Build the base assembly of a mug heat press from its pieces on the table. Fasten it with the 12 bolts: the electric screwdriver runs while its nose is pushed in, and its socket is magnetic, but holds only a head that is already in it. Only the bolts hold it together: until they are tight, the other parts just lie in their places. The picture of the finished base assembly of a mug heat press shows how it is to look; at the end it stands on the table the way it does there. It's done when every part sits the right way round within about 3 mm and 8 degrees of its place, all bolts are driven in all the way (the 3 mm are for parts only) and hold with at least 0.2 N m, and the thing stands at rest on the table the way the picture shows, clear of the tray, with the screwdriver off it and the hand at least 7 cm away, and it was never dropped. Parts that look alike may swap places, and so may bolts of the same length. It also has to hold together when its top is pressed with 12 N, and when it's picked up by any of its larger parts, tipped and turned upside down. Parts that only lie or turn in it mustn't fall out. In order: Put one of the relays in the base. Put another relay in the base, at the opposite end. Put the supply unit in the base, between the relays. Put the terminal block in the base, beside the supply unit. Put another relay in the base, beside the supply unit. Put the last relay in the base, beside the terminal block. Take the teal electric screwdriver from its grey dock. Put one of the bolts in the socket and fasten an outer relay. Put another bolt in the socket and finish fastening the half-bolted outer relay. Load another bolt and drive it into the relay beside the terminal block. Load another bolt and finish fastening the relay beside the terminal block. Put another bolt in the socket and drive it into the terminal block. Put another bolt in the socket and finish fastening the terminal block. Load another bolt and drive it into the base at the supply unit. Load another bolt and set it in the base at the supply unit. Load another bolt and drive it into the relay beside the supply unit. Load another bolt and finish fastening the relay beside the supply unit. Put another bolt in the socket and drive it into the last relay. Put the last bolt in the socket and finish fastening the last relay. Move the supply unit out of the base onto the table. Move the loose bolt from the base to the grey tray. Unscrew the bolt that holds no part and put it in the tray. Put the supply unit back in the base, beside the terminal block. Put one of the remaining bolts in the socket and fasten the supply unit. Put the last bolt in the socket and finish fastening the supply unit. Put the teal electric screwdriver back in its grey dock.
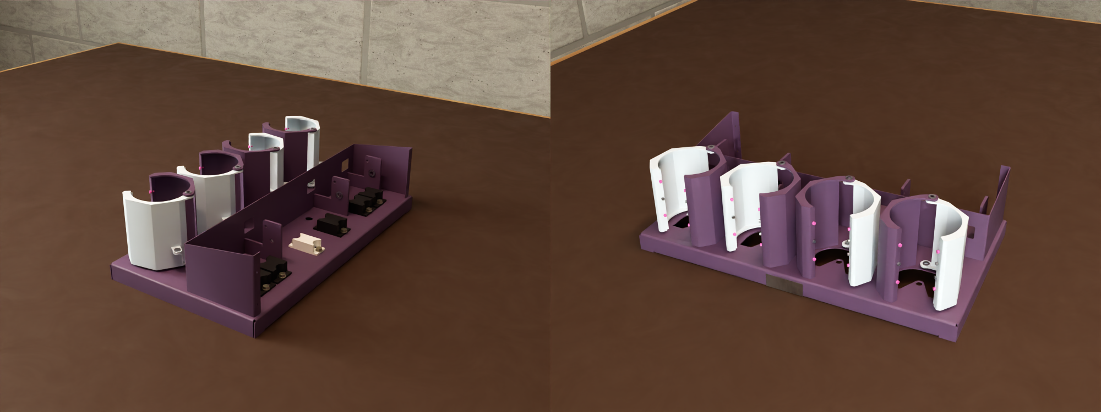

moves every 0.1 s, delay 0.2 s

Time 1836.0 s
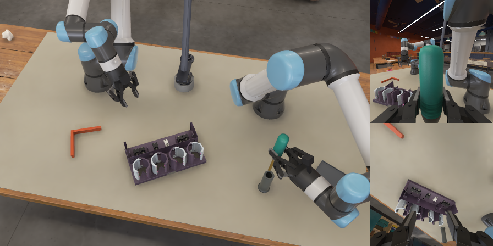C554 R447761466533591474562500578058 L579744399443500582582500557036

R500500500500500500500
hold
hold
hold
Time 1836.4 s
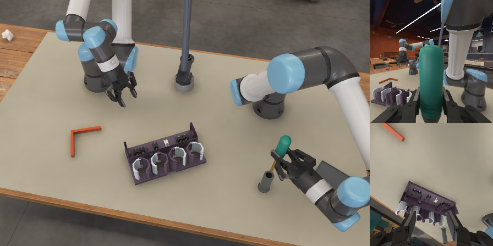C554 R445762466534591474562499578058 L580744398444500583583500556036

L500499500
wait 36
L500500500
L500506500
L500512500
L500515501
L499515501
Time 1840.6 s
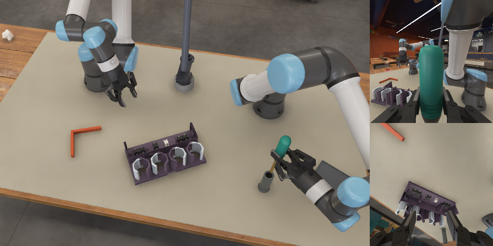C554 R445762466534591474562499578058 L580745398444500583583500556036

L499515500
L500515500
L501518500
L501522500
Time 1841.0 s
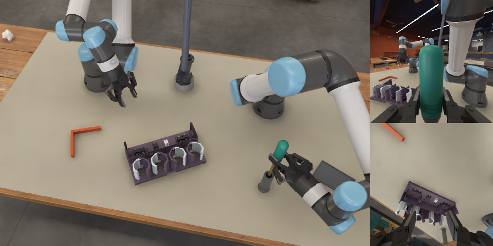C554 R445762466534591474562499578058 L580752398444500583583500556036

L500525500
L500527500
L500528500
L500527500
